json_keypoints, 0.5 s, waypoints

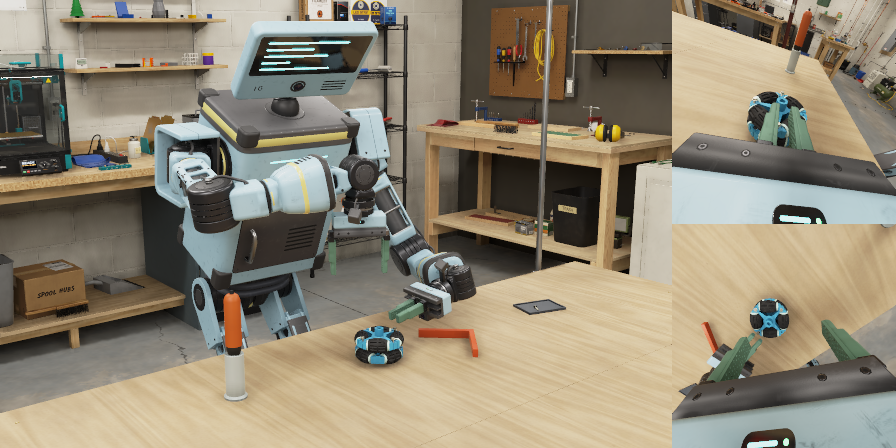R 483 -73 224, 0 0 -100, -50 -86 0, 100. L 475 44 88, 3 -98 -18, -100 -4 5, 14. Base. Camera 1824 -1125 707, -78 58 -22, 60 80 -1
{"right": {"points": [482.7, -72.9, 343.8, 512.9, -21.3, 223.8, 452.6, -124.7, 223.8]}, "left": {"points": [471.5, 161.7, 109.8, 458.2, 43.0, 89.1, 492.5, 44.4, 87.4]}, "base": [0.0, 0.0, 0.000]}

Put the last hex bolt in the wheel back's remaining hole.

{"right": {"points": [482.7, -73.1, 344.6, 512.8, -21.5, 224.6, 452.6, -124.9, 224.7]}, "left": {"points": [474.6, 228.2, 149.9, 463.5, 111.6, 117.7, 494.7, 119.8, 98.8]}, "base": [0.0, -0.1, 0.000]}
